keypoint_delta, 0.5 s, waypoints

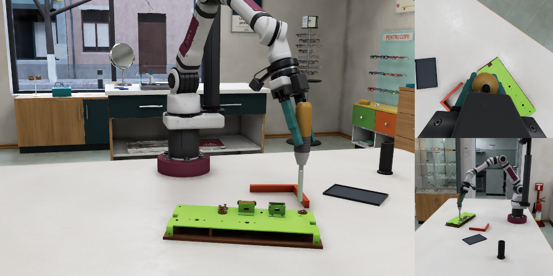R 211 187 902, 27 92 -29, -73 0 -68, 35. Camera 385, 0 20 98, 100 -1 0

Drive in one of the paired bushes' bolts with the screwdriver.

R400466510477497468526496514
